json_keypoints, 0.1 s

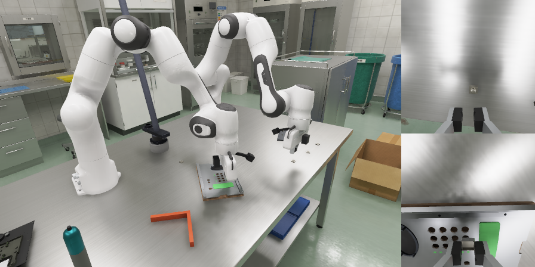R 467 -18 44, 0 1 -100, 76 -65 -1, 15. L 597 299 62, -1 -9 -100, -5 99 -9, 14. Camera 964 -656 585, -64 65 -41, 73 69 -5
{"right": {"points": [466.9, -19.6, 164.2, 453.4, -6.9, 44.4, 480.1, -29.9, 44.1]}, "left": {"points": [598.1, 309.9, 181.7, 595.6, 316.0, 60.7, 597.4, 282.5, 63.7]}}

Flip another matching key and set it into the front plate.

{"right": {"points": [466.7, -19.1, 164.3, 459.0, -11.6, 44.4, 474.2, -24.6, 44.3]}, "left": {"points": [598.6, 303.4, 168.2, 598.3, 319.8, 48.2, 598.4, 286.1, 48.3]}}
